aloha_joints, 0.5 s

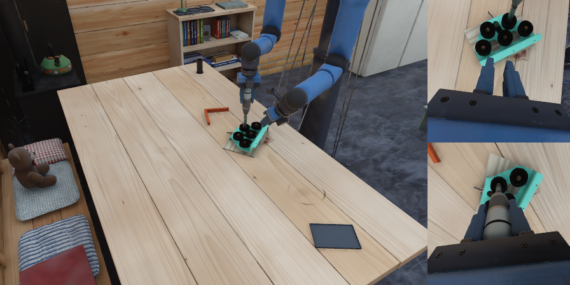R joints -38 3 98 0 -102 -27, 377 17 191, 0 0 -100, -91 42 0, 36. L joints 21 -2 94 37 -104 75, 400 199 182, 1 -62 -79, -100 0 -1, 20. Torso joints 843. Base. Camera 1121 1054 891, -39 -70 -60, -88 48 1
[0.361, -0.038, 1.644, 0.640, -1.817, 1.302, 0.21, -0.665, 0.061, 1.710, -0.005, -1.773, -0.473, 0.39, 0.843, 0.000, 0.000, 0.000]

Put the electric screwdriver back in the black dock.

[0.359, -0.037, 1.641, 0.639, -1.815, 1.303, 0.21, -0.525, 0.114, 1.810, 0.004, -1.932, -0.475, 0.00, 0.843, 0.000, 0.000, 0.000]
